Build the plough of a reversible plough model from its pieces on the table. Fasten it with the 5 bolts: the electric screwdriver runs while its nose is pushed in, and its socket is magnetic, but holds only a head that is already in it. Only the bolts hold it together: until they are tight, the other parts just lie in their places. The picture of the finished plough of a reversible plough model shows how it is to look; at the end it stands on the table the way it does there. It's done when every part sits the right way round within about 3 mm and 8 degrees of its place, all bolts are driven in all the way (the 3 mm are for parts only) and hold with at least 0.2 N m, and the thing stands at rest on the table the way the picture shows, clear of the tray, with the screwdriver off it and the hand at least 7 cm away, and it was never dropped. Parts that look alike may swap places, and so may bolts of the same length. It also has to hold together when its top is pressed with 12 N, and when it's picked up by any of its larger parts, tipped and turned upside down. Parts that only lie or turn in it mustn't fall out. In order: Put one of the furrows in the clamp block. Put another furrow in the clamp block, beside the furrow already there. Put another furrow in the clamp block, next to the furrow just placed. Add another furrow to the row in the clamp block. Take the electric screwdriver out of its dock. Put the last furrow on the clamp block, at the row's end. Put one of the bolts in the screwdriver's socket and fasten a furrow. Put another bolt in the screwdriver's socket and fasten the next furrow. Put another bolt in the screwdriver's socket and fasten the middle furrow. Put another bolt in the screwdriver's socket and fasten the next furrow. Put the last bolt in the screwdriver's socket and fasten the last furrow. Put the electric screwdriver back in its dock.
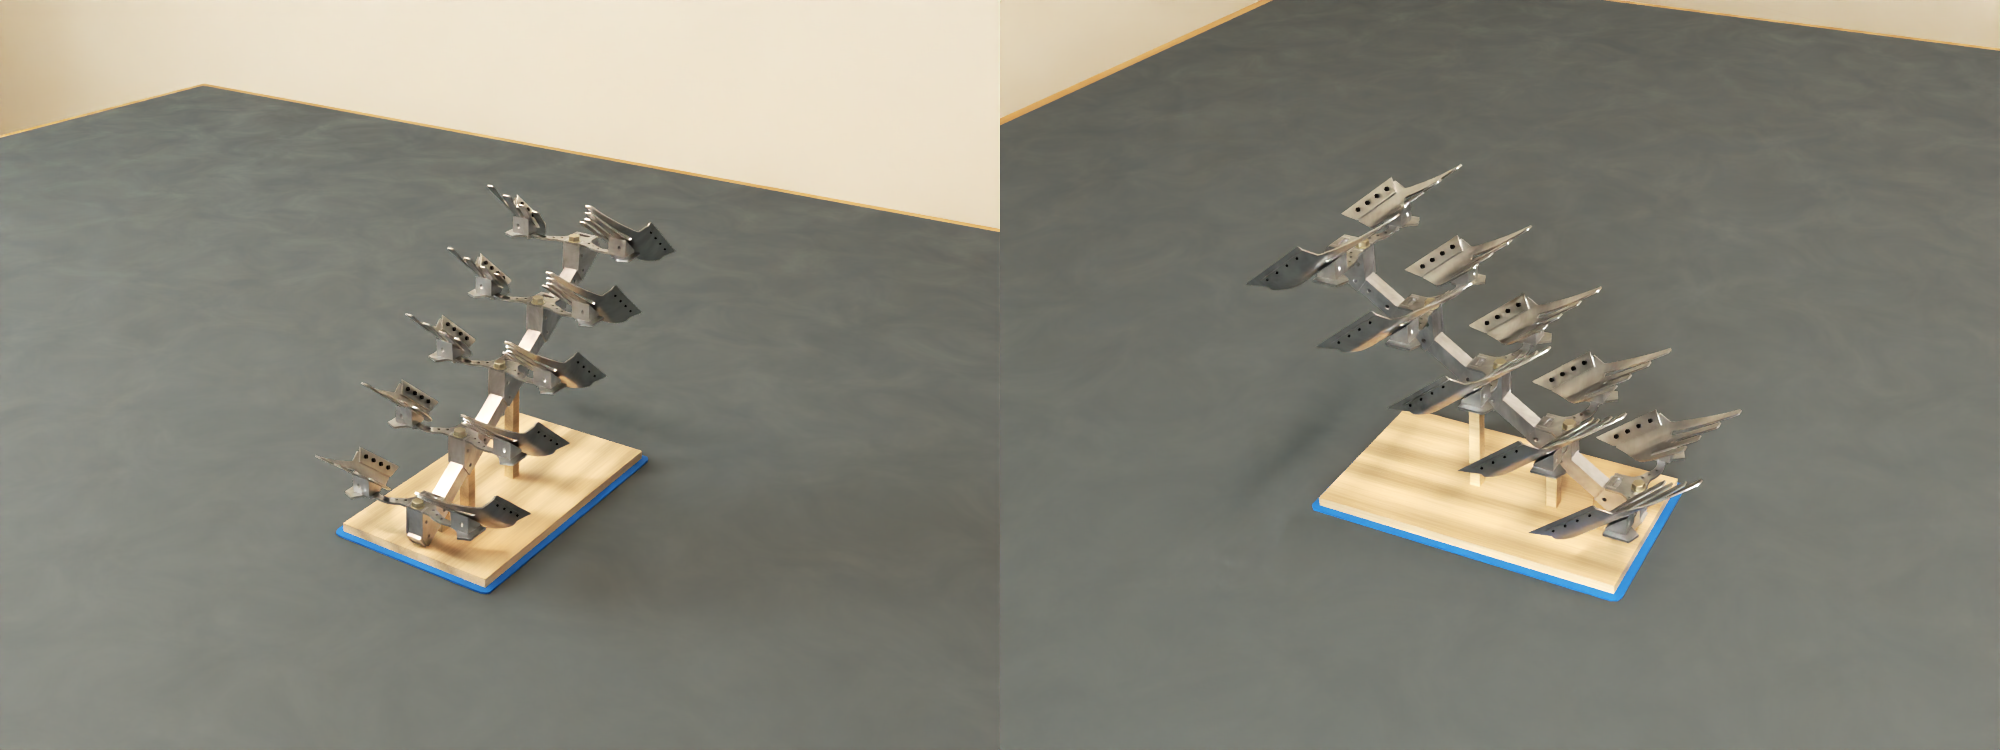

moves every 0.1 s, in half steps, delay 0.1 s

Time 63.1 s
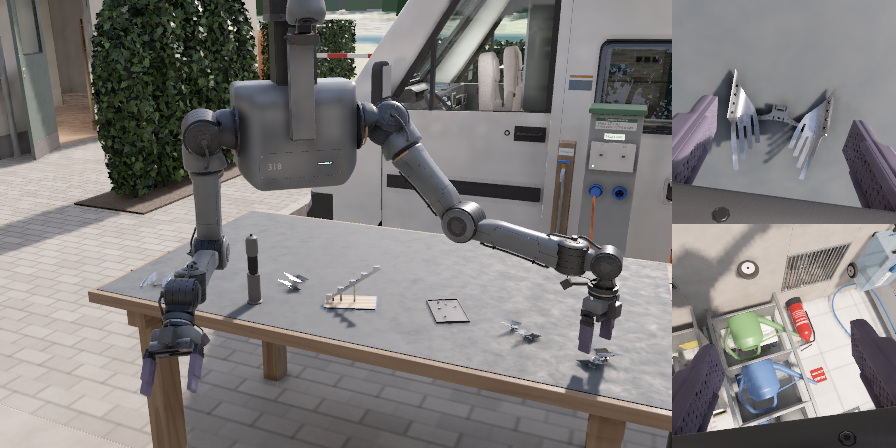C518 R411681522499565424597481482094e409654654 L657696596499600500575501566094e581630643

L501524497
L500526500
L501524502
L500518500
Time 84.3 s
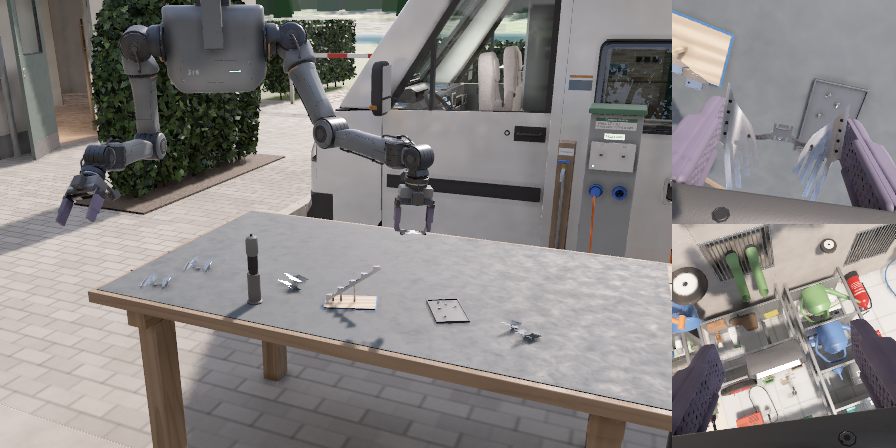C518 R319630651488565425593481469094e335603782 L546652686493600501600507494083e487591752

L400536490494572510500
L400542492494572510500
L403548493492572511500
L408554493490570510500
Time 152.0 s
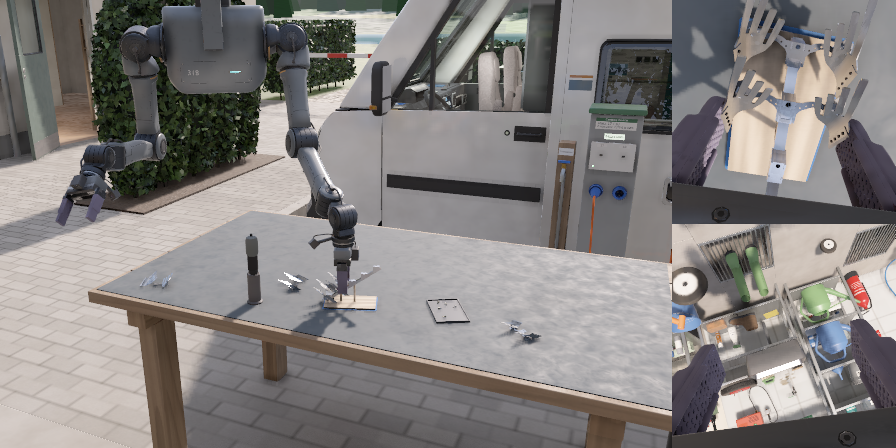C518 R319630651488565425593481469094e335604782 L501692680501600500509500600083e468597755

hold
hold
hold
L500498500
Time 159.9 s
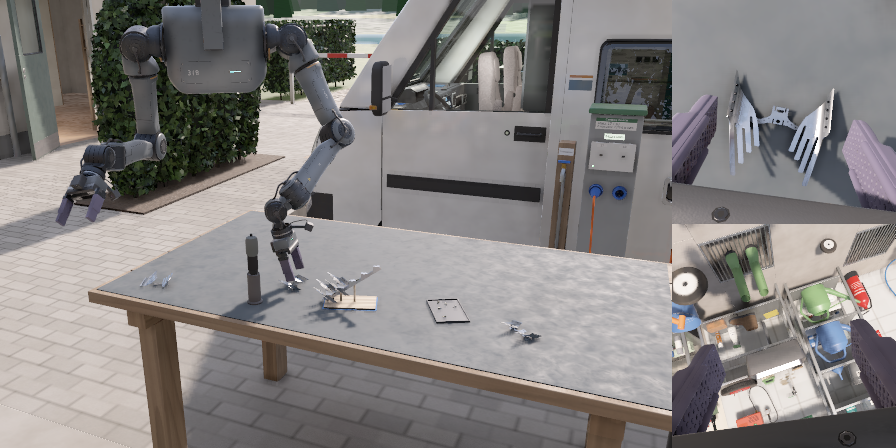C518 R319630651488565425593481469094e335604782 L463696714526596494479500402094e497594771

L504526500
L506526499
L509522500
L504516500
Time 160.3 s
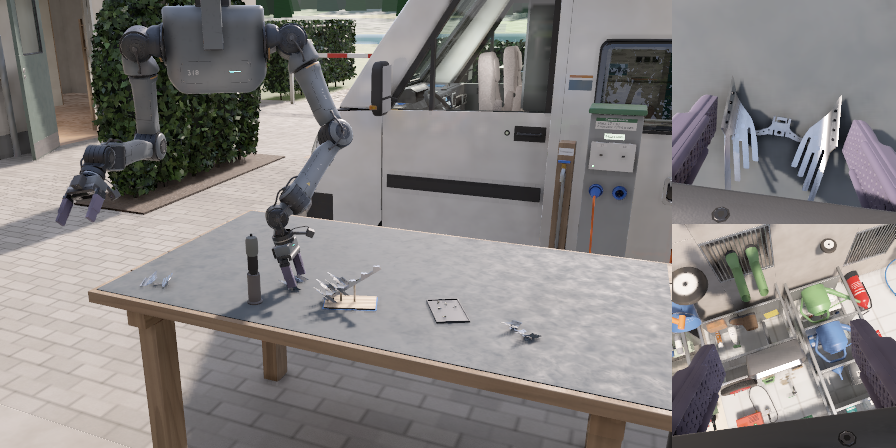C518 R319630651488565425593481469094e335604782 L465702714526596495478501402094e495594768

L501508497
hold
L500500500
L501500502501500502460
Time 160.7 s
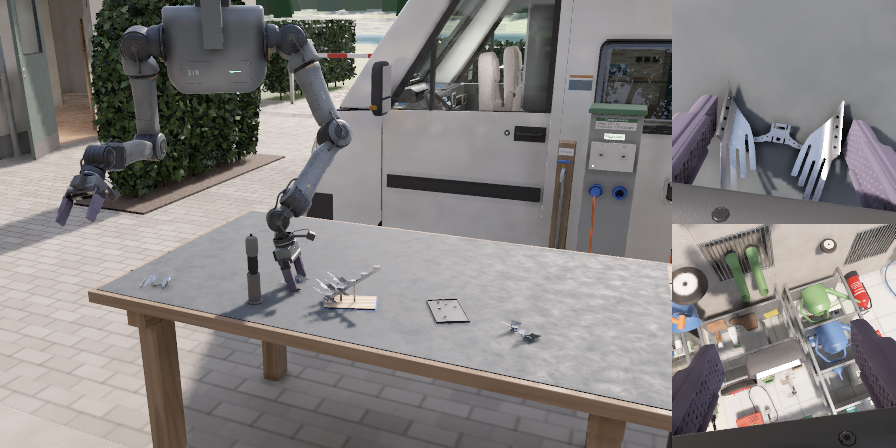C518 R319630651488565425593481469094e335604782 L465703713526596495478501402094e494594768

L500500500501500502460
L500500500500500500460
hold
L500500500500500500460
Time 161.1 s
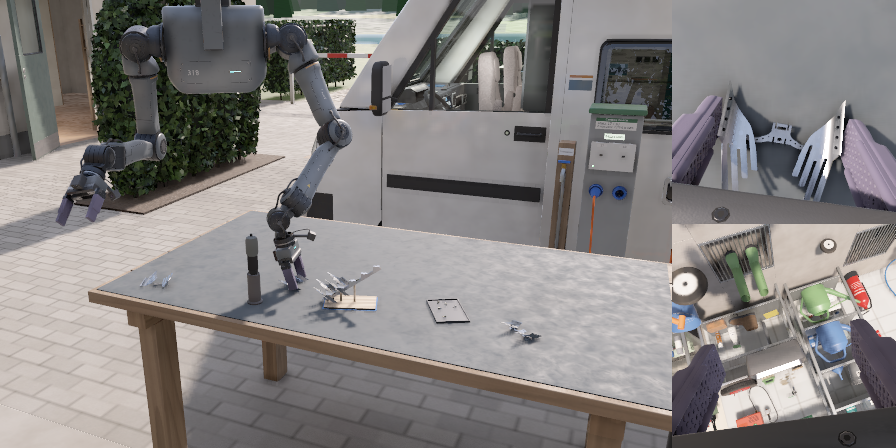C518 R319630651488565425593481469094e335604782 L465703714526596495478501402084e495594768

L500500500500500500490
L500500500500500500490
L500500500500500500490
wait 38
L500496500
L502486499
L502474499
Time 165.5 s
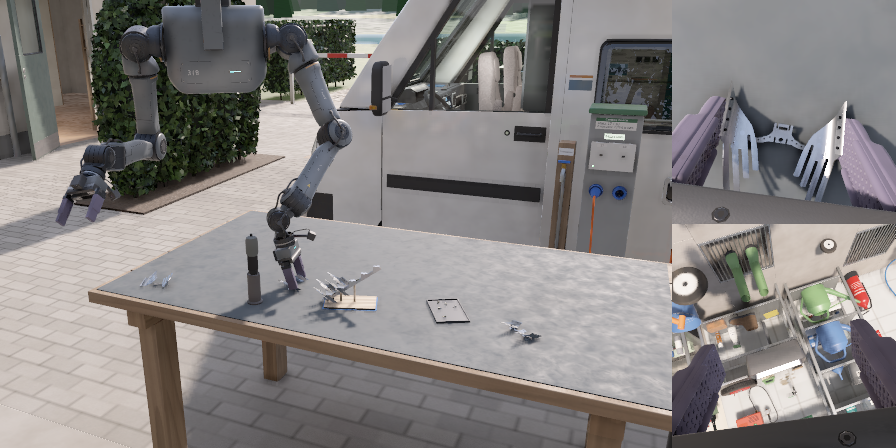C518 R319630651488565425593481469094e335604782 L465703714526597495478501402084e495594768

L502466499
L504466498
L504474498500500500500
L510476493499500503500
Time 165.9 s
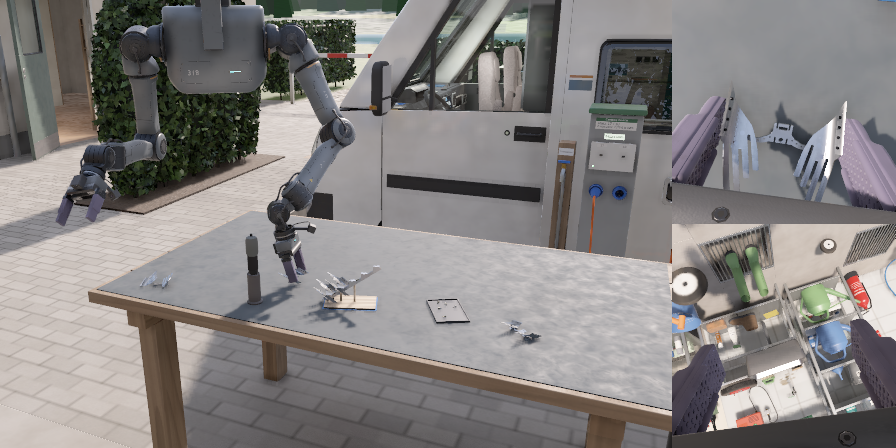C518 R319630651488565425593481469094e335604782 L465695713526597495478501402084e498593771

L522470486500498504500
L535460477501496506500
L546452467503496510500
L557448458501494511500
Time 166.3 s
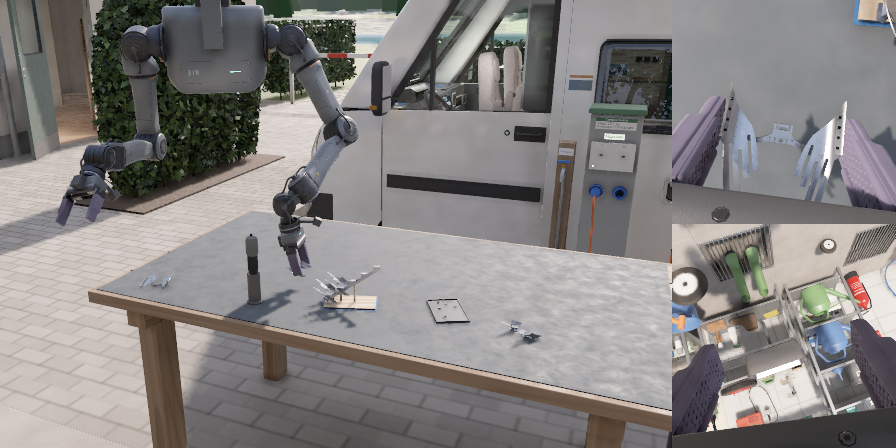C518 R319630651488565425593481469094e335604782 L470689710523597495479500402084e500592773

L568450453501494511500
L572458448502494512500
L577468441502494512500
L578476438502494512500
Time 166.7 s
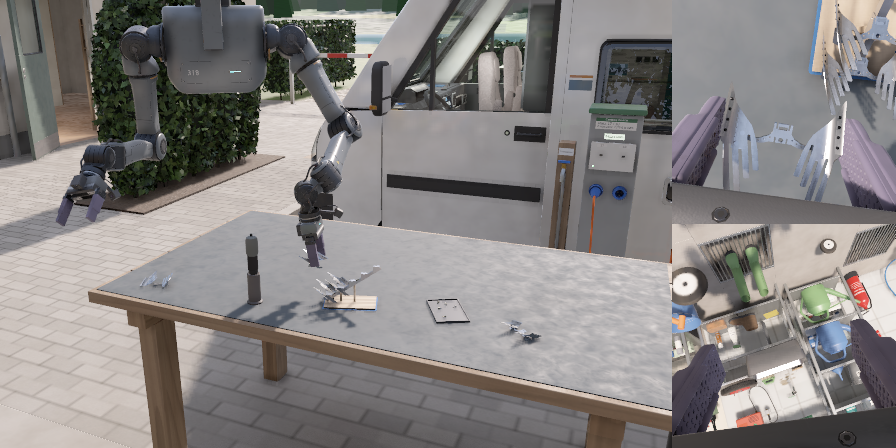C518 R319630651488565425593481469094e335604782 L486678699512599497484499401084e505589769

L576484439504494512500
L572494443503494510500
L564504450500494509500
L554512462499496507500
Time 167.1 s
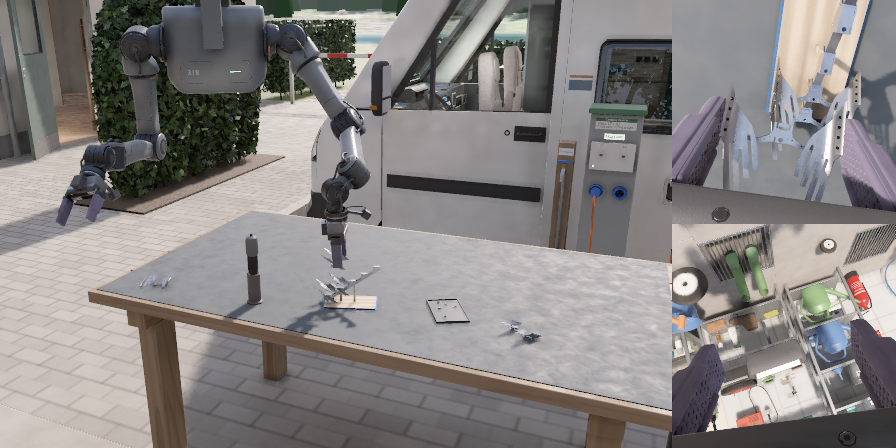C518 R319630651488565425593481469094e335604782 L503675686504600500488500401084e506583757

L540520472500498504500
L524526481501498502500
L511530487
L504526495500500500500
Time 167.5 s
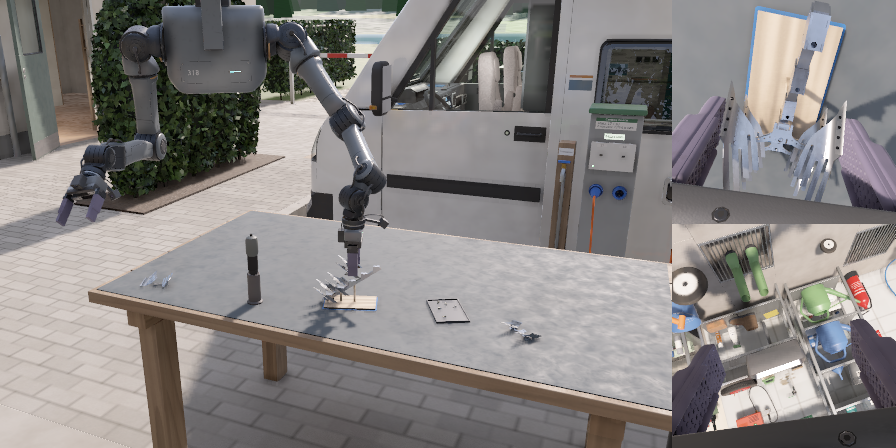C518 R319630651488565425593481469094e335604782 L510680680500600501490501400084e504581749

L502520499
L503512501
hold
hold
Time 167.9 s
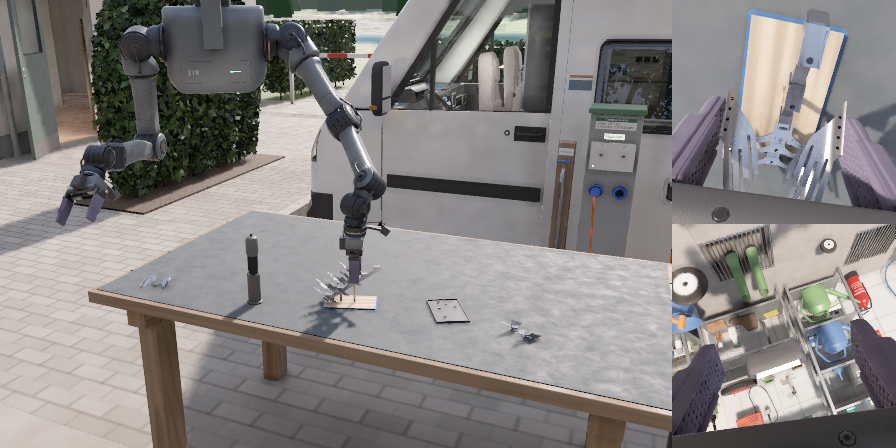C518 R319630651488565425593481469094e335604782 L510684680500600501490501400084e502581747

hold
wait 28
L499502498
L501506497501500497500
L501506497499500494500
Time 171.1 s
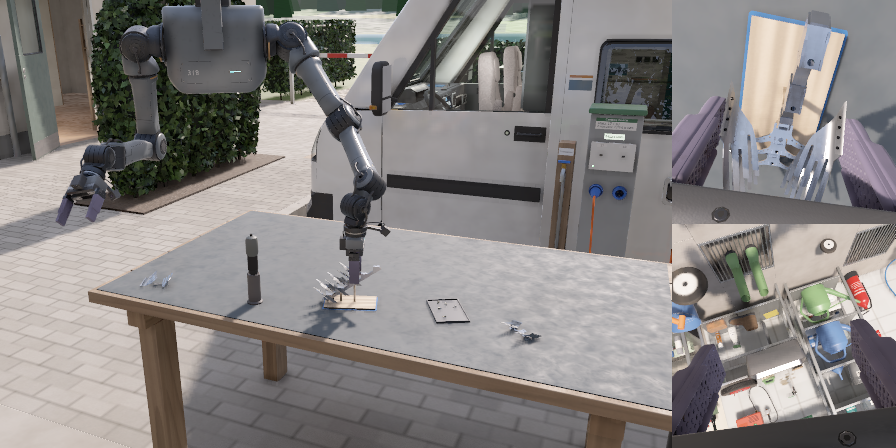C518 R319630651488565425593481469094e335604782 L510684680500600501490501400084e502581747

L500504500499500489500
L502506504499500489500
L501504502499500489500
L501502502
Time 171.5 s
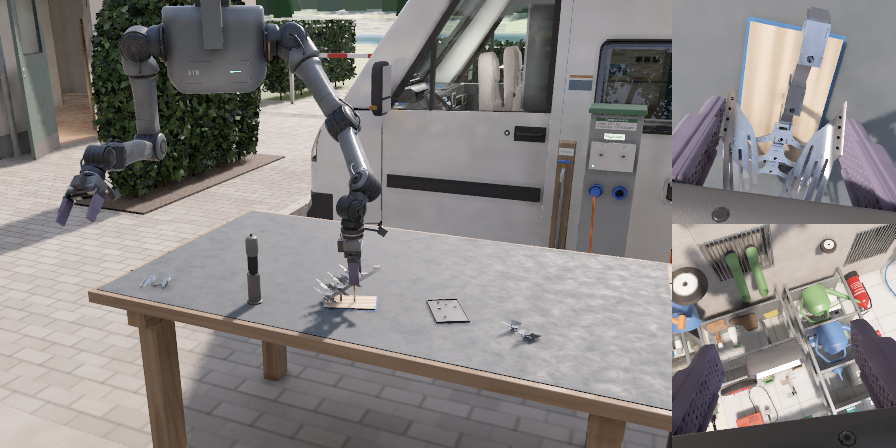C518 R319630651488565425593481469094e335604782 L511686680507600500490501400084e502582749

hold
L500504500
L501504497
L498504496
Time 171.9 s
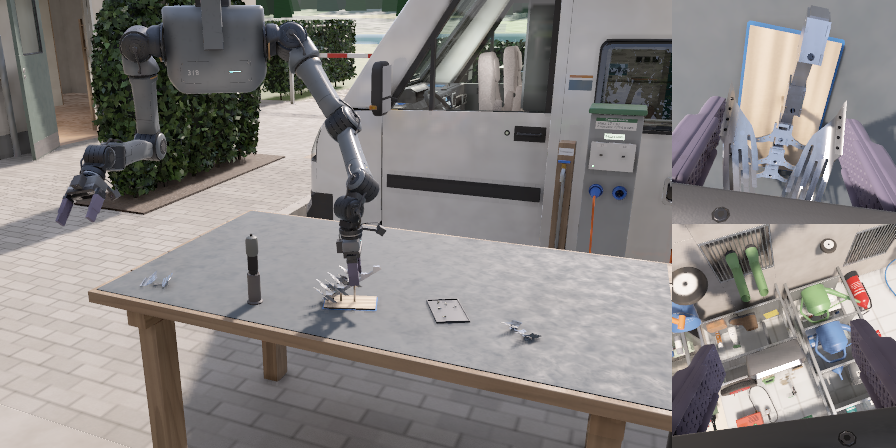C518 R319630651488565425593481469094e335604782 L511686680509600500490501400084e502582748

L498504496
L498502496499500498500
L498502496
L497502495
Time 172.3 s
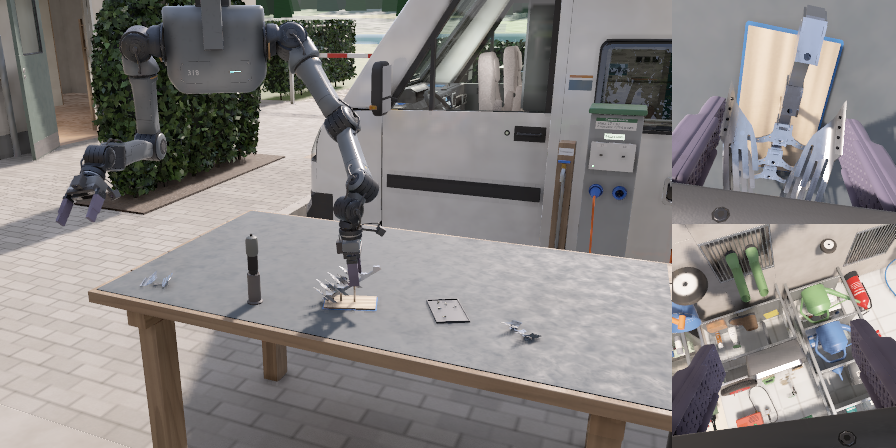C518 R319630651488565425593481469094e335604782 L511686680510600500490501400084e501582748

L498502492
L497502495499500503500
L498504496497500504500
L497504499498500505500
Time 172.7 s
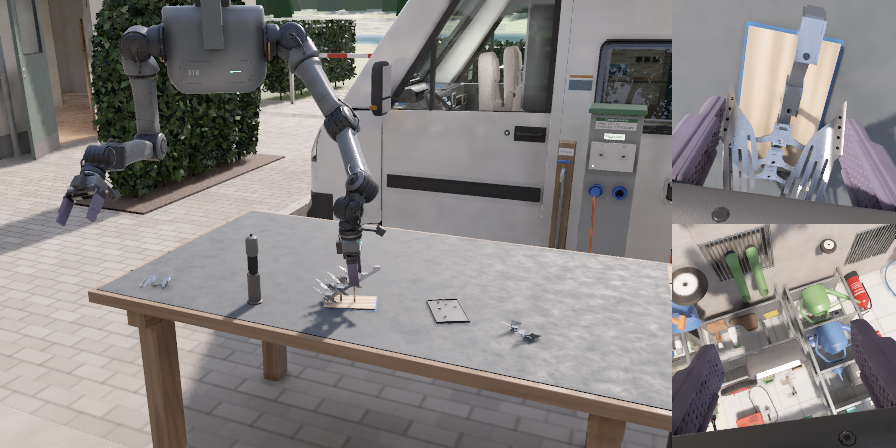C518 R319630651488565425593481469094e335604782 L511686680509600501490502400084e501582748

L496504502498500505500
L494504501500500504500
L491504500
L491504500500500504500
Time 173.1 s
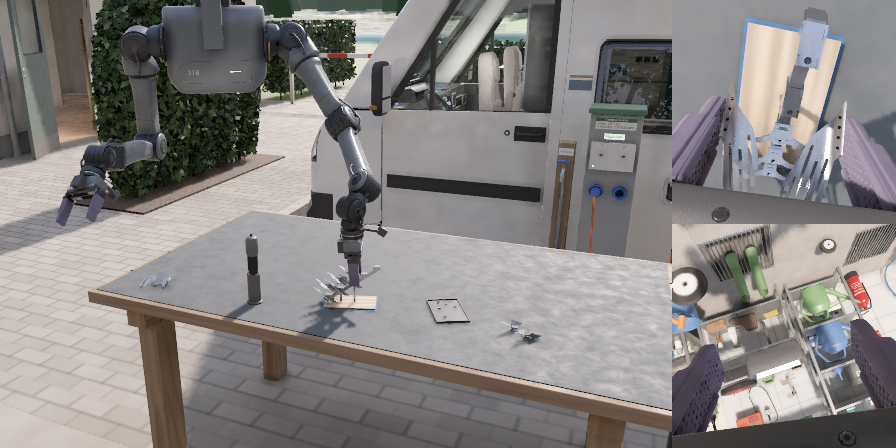C518 R319630651488565425593481469094e335604782 L511686680506600500490501400084e501582747

L490504498
L492504498500500504500
L494504497499500507500
L496504500500500509500
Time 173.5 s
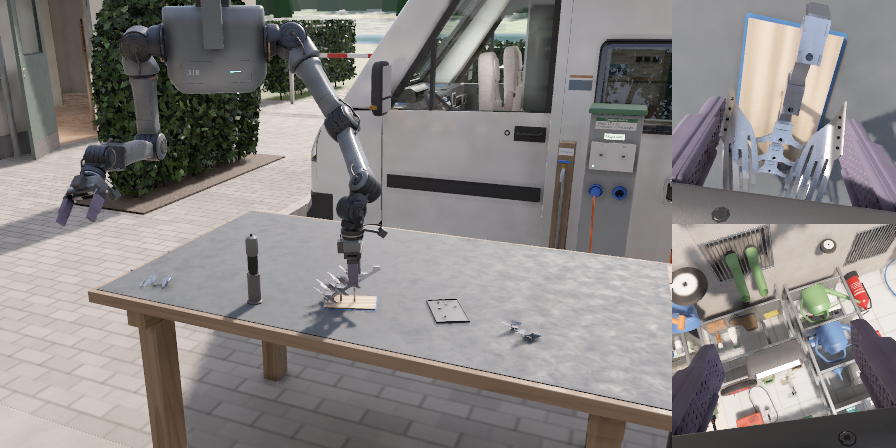C518 R319630651488565425593481469094e335604782 L510686680503600501490501400084e501581746

L497502504499500507500
L499502503
L502502499501500502500
hold
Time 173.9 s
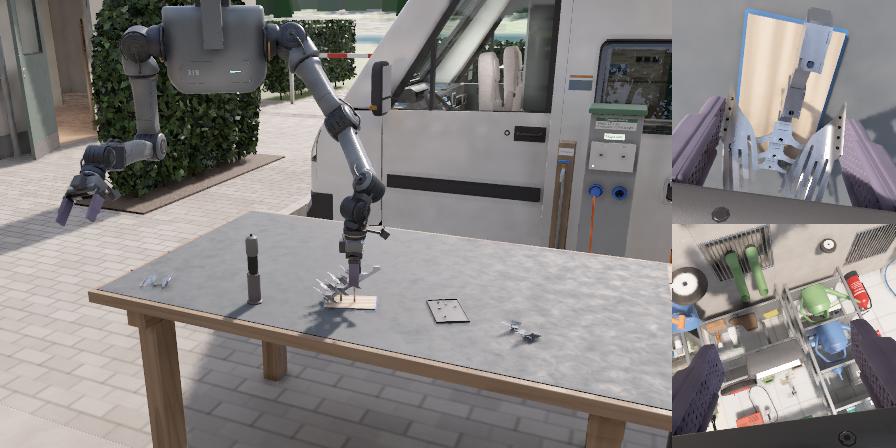C518 R319630651488565425593481469094e335604782 L510686680499600500490500400084e501581745

L499502498
hold
hold
L498502501
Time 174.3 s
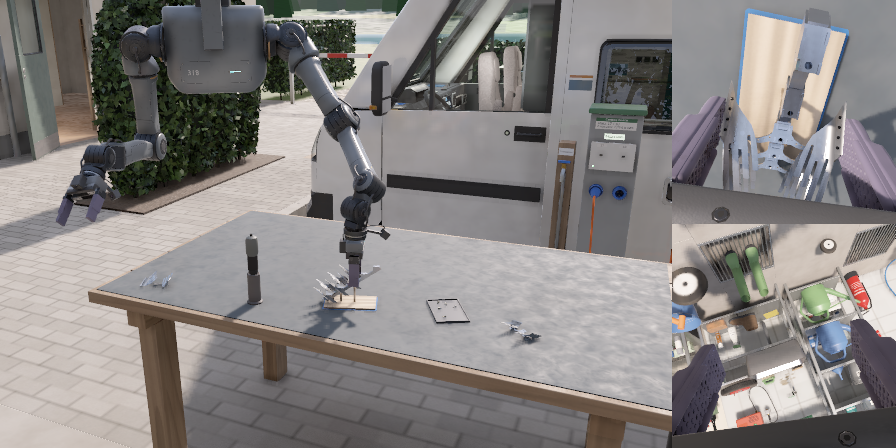C518 R319630651488565425593481469094e335604782 L510686680499600501490501400084e501580745

hold
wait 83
L498502501500500500514
hold
hold
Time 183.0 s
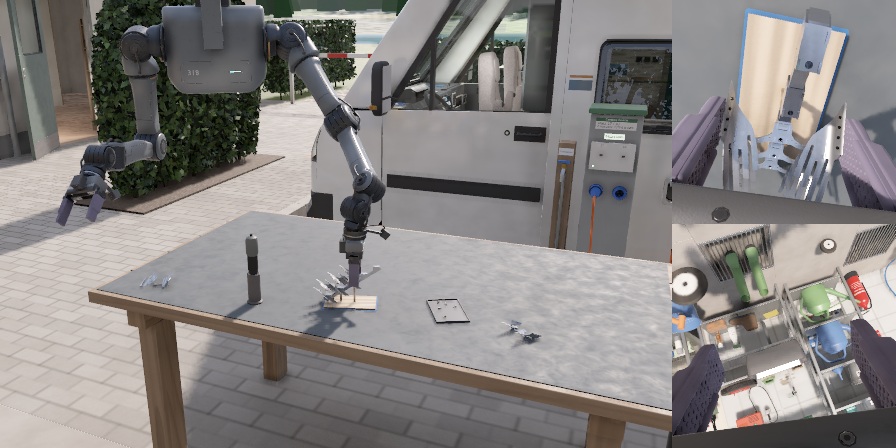C518 R319630651488565425593481469094e335604782 L510686680499600501490501400084e501581745

hold
R503500501501498502500 L501496497
R508502502502494504500 L499486498
R514508504505490509500 L500476500
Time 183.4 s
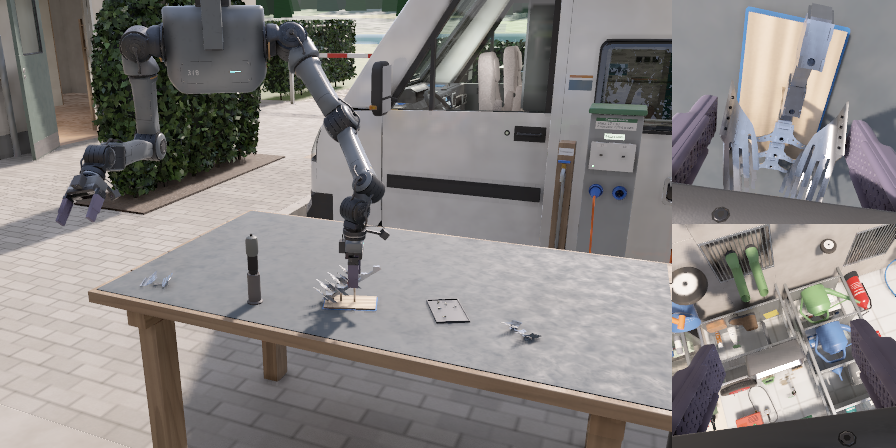C518 R319630651489565425594482470094e335604782 L510686680499600501490501400094e501581746

R523514508507482517500 L501468502
R533520514510474522500 L501466502500498500476
R541526517512466527500 L501476497500494500500
R546530518515460533500 L501486493501488502500
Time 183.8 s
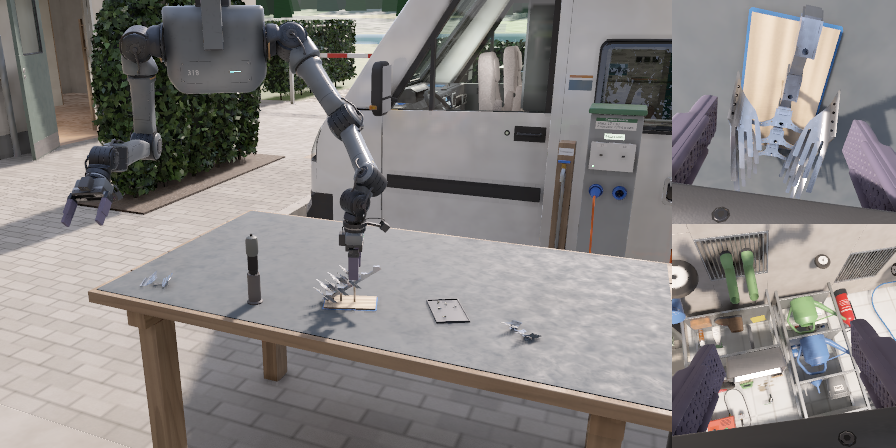C518 R325633654491568427599497485094e328603784 L510679680500600500492500400094e504580749

R546532518514456535500 L500490484501478502500
R546536518513454534500 L500488475500466500500
R545540517513454534500 L499484469499452498500
R544540515513454534500 L499480464499442498500
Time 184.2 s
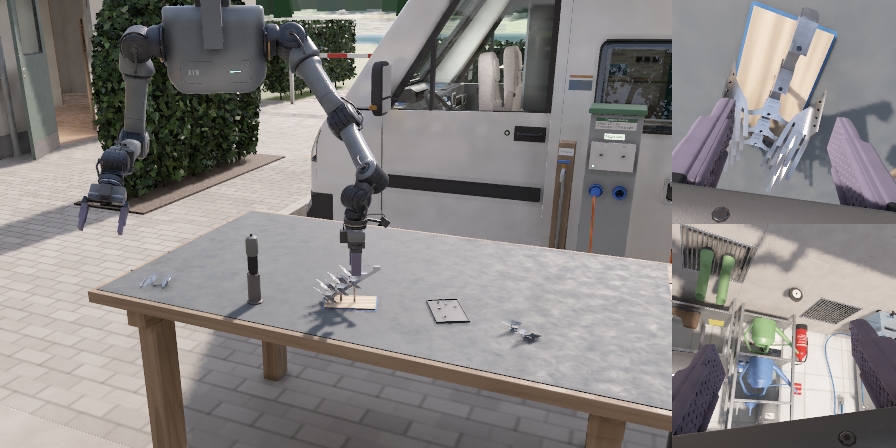C518 R335641658496574433595523520094e317601783 L510677676499600501513501401070e502580745

R542540516513454532500 L497474461500434500500
R542540516513452532500 L494470460500430500500
R542542516511452533500 L492468464500430500500
R541544517511452533500 L489468467500428500500
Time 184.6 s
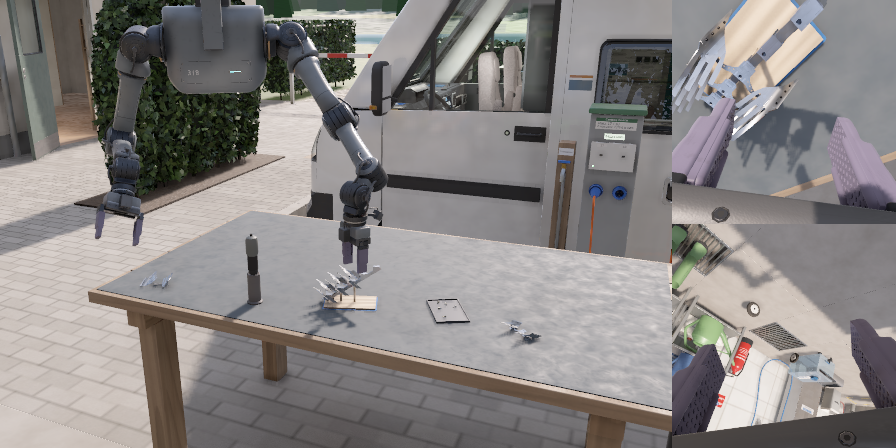C518 R344649661499579438577540550094e310600779 L509671668499600500554501416070e499578740

R542542519512452530500 L487466468499428498500
R542542519512452530500 L482466466499430498500
R539544518512450530500 L479466468500430500500e469510489
R539546518511450528500 L475464470500428500500
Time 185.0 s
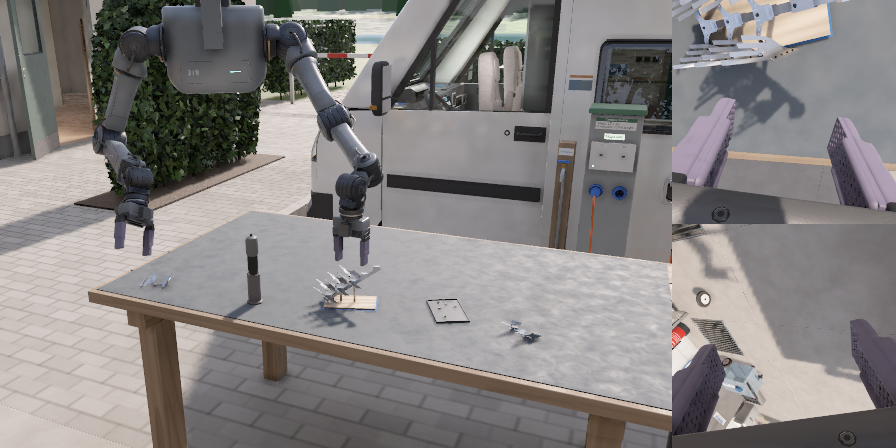C518 R354660665501584446537550579094e303597768 L506663660500600500593500463070e492579737

R541546517511450528500 L471466475500428500500
R541546517511450528500 L469466476500430500500
R542546516510450527500 L467468477500430500500
R541546517510450527500 L465470480499430498500
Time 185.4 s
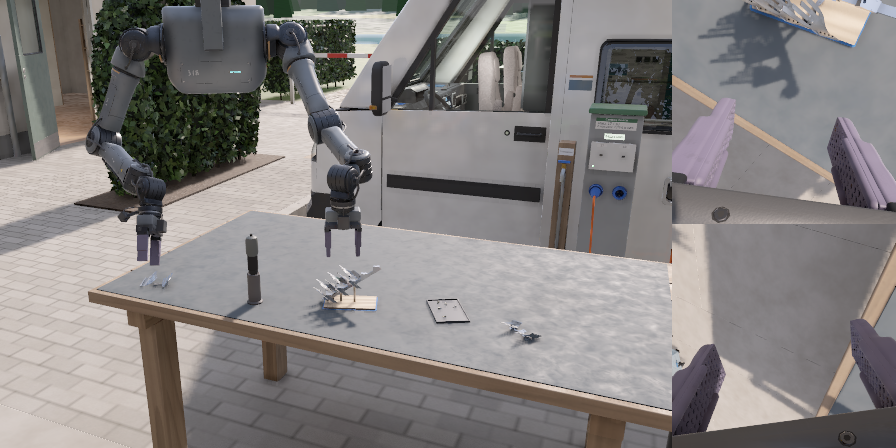C518 R363670669501588453492547588094e304596758 L499655654500600500599500517070e484582735

R542544519511448526500 L462470484499430498500
R544542519511448526500 L460470485500428500500
R543540518511448526500 L460470485500428500500
R541538517510448524500 L461472487500430500500
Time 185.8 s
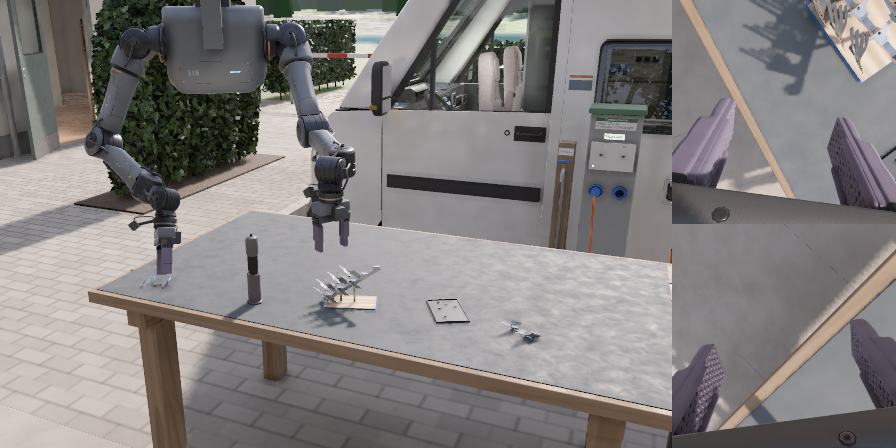C518 R371679672500592460455536582094e308596750 L492649651500600500579500561070e477585736

R541538517512448523500 L460474492500430500500
R543538518512450523500 L458478498499432498500
R545532517511450521500 L456480499499434498500
R542526519511452521500 L458482498500438500500
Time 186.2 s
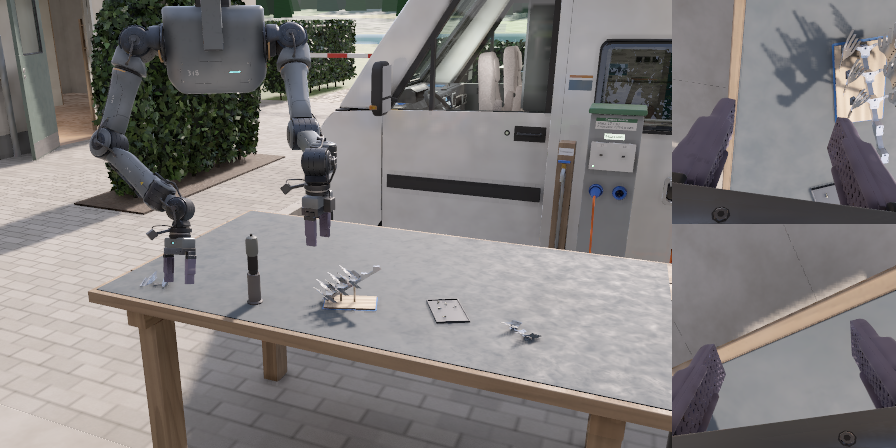C518 R382688676497595468418516555094e319595739 L482643649500600500530500595070e468588737

R534520516509460518500 L465488498500448500500
R529514512507470512500 L475492500500462500500
R520508508506480508500 L480496501500476500500
R512504505505488504500 L487498500500486500500
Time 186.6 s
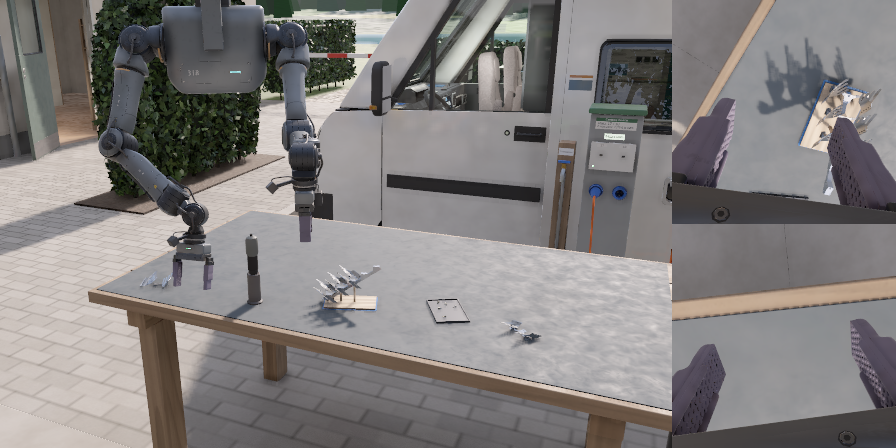C518 R389692680494596473405502530094e327594734 L475641648500600501495499600070e465589738

L495498498500494500500
hold
L500500500
hold
hold
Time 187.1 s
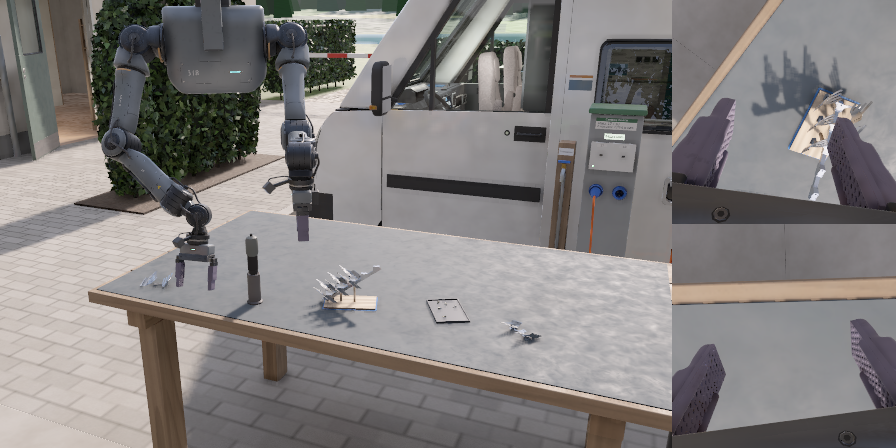C518 R390693680493596474404501527094e328594734 L474640648500600501490499599070e465589738

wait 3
B494495500
B485487499
B475478499
B466471499
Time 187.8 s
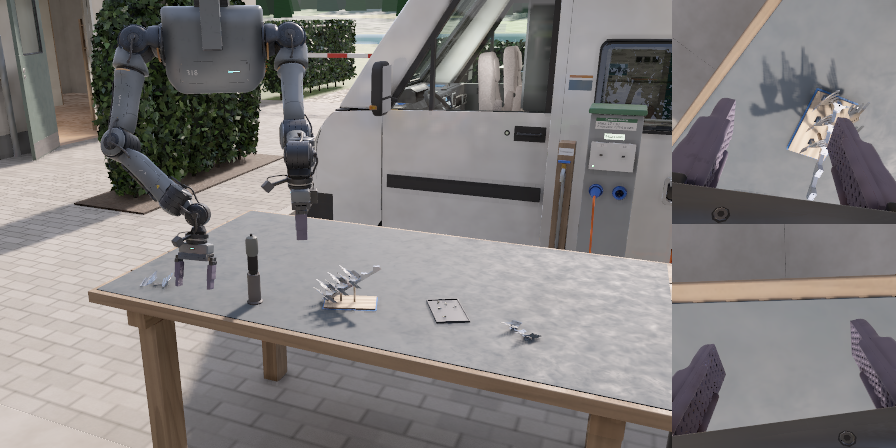C518 R386692683493596474404501527094e322594739 L470640651500600501490499600070e459589743

B459465499
B455462498
B455461498
B457463499
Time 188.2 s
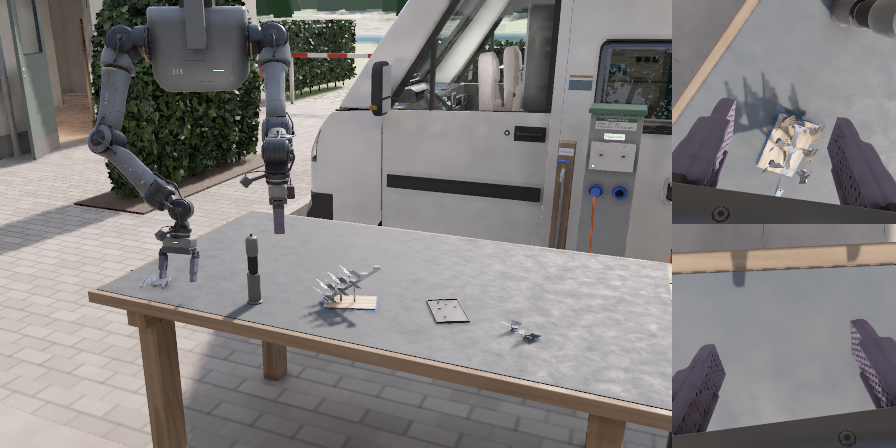C518 R367693700493596474404500528094e303594757 L451640668500600501491499600070e440589760

B461467499
B468473499
B477480499
B488489499
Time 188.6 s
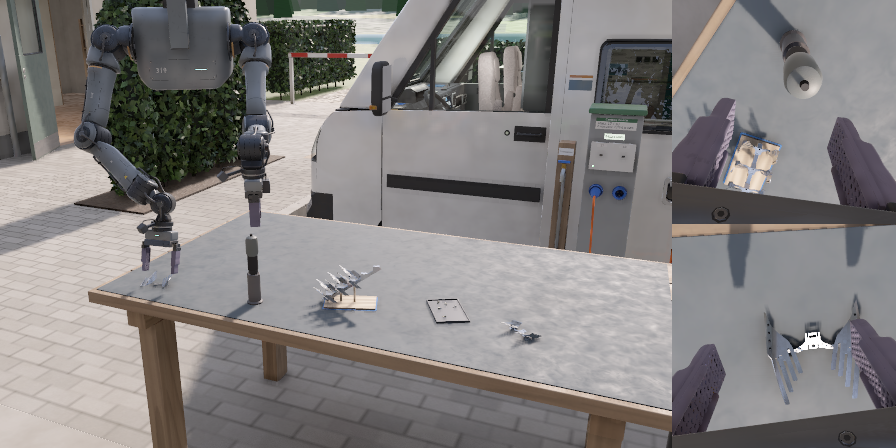C518 R351693715493596474404500528094e289594770 L435641683500600501491499600070e426589773

hold
hold
hold
hold
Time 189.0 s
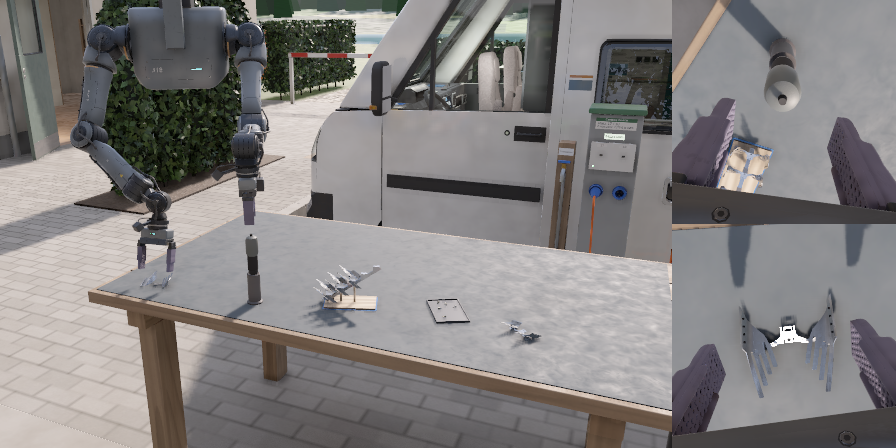C518 R350692716493596474404501528094e288594771 L434640683500600501491499600070e425589774

hold
hold
hold
hold
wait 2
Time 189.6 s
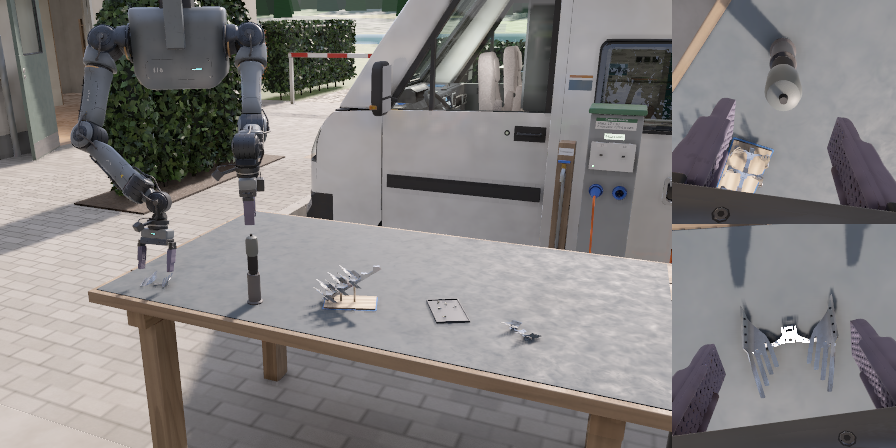C518 R350693716493596474404501528094e288594771 L433640684500600501491499600070e425589774

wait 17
L500504500500500500503
L500512500
L502520499
R500502500 L502526499
R499506498 L501536497
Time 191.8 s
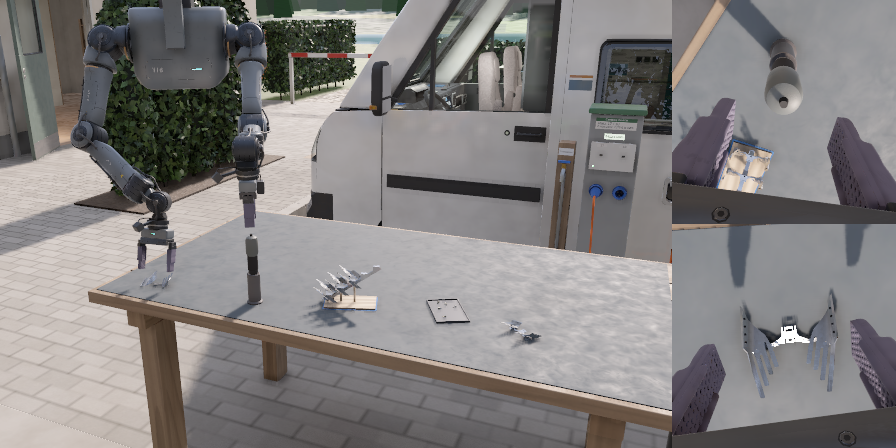C518 R350693716493596474404501528094e288594771 L433644684500600501491499600070e426589774

R498508496 L500554500
R498510496 L498562501498500501500
R499510498 L497562504
R500508500 L499552503
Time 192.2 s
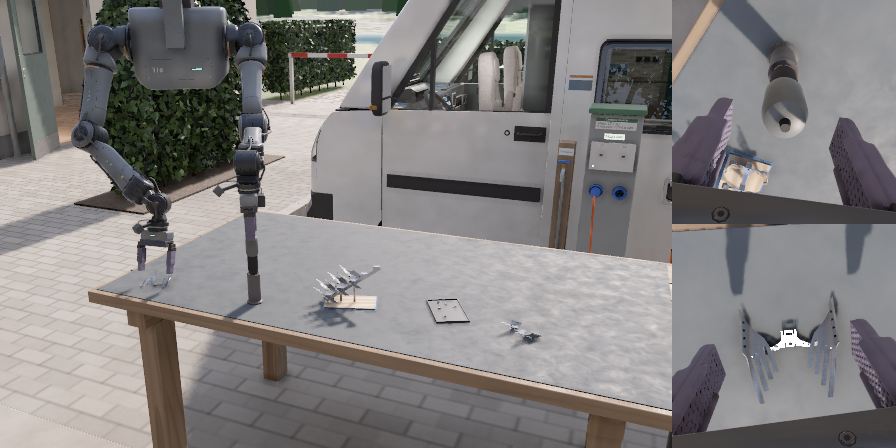C518 R349694716493596474404501528094e290594770 L433655684499600501491499600073e426588773

L501536502
L500520500
L500508500
L500502500
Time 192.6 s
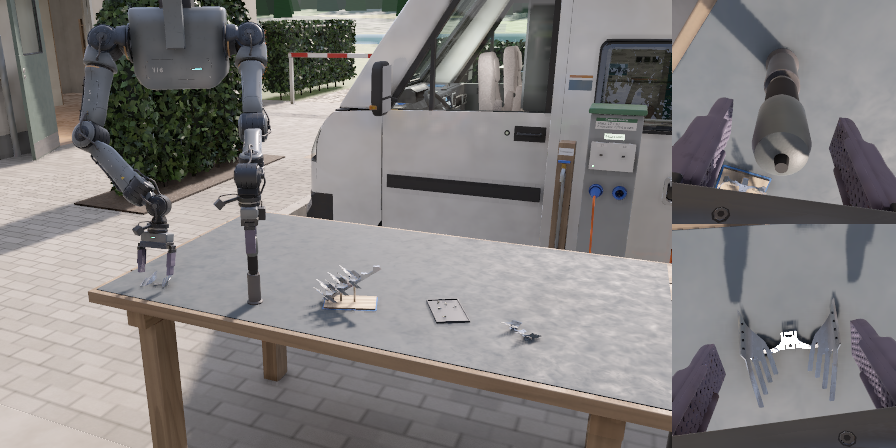C518 R349695716493596474404501528094e290594770 L433662684499600500491500600073e426587772

hold
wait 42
R500504500500502500500 L500504500
R497510499500504500500 L502510499
R497518499500506500500 L501518497
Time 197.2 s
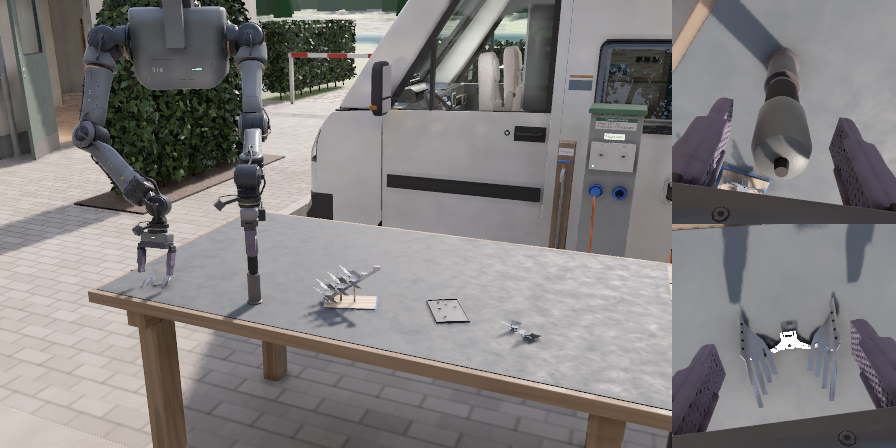C518 R349696716493596474404501529094e290594770 L433663684499600500491500600073e427587772

R498524496500506500500 L500524496
R500526496 L501526497
R499526494500502500500 L500524500499500498500
R500520496 L500518500
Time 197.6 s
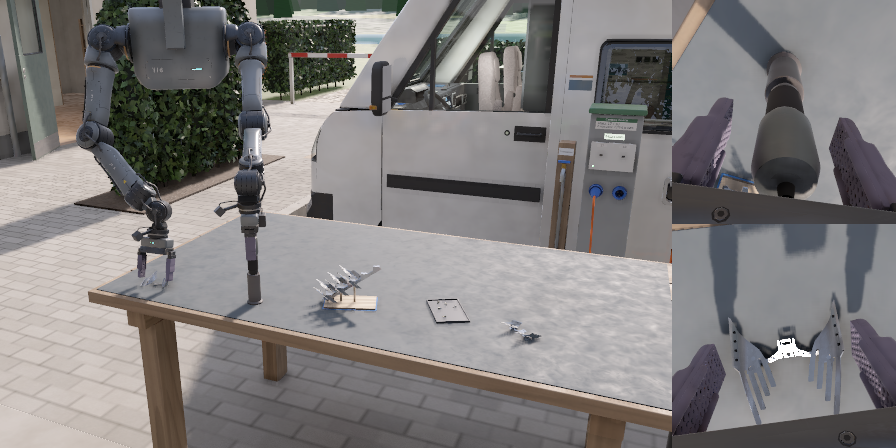C518 R349700715492596474405500532094e294594770 L433668683499600500491500600073e427585770

R498514496 L500512500
hold
hold
R498500501500500500460 L499500503500500500460
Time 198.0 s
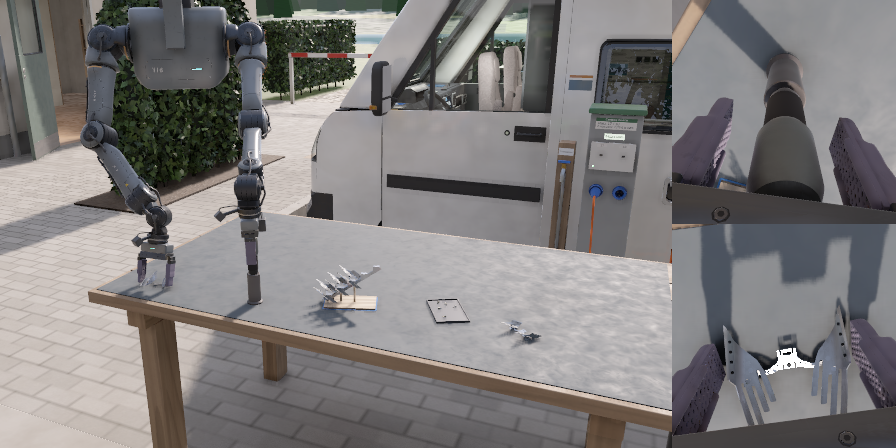C518 R349704714492596474405501533094e297594769 L433671683500600500491500600073e427585769

R498500501500500500460 L499500503500500500460
R500500500500500500460 L500500500500500500460
hold
R500500500500500500460 L500500500500500500460
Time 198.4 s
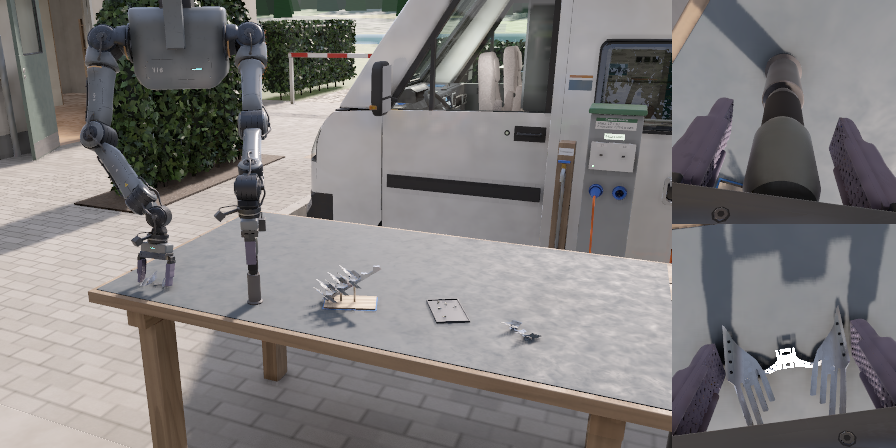C518 R348704714492596474405500533088e297594769 L433671684500600500491500600067e427585769

R500500500500500500490 L500500500500500500460
R500500500500500500490 L500500500502500499462
R500500500500500500490
hold
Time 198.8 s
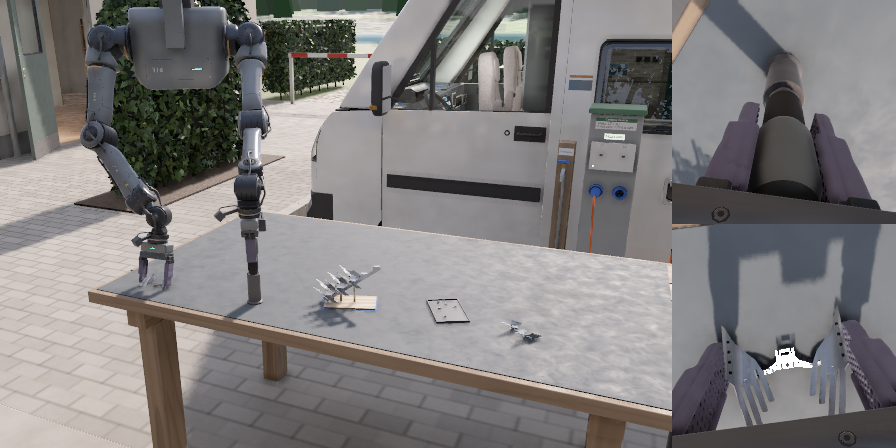C518 R349704714492596474405501533083e297594769 L433671684500600501491499600038e427584768

hold
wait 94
R500496500 L500496500
R500488500 L500486500
R500478500 L499470498
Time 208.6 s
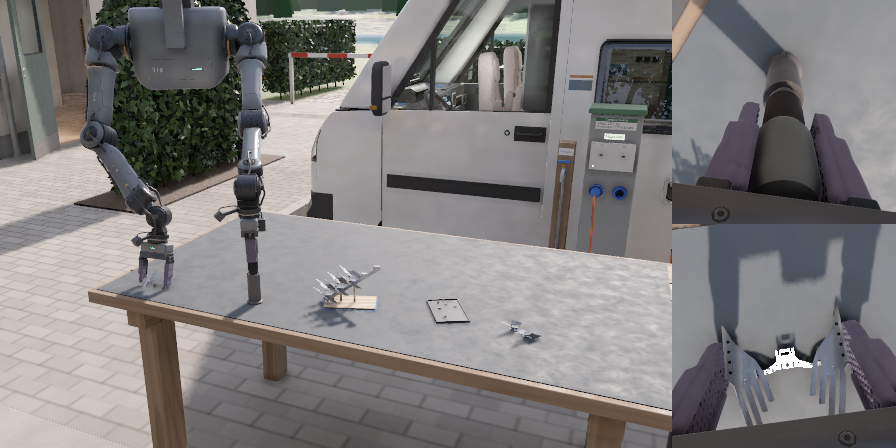C518 R348703714492596474405500533083e296594770 L433670684501600501491499600038e427585769

R503468501 L498452496
R503468501 L498442496
R502476504 L500442500
R507480512502504499500 L503442501501500502500
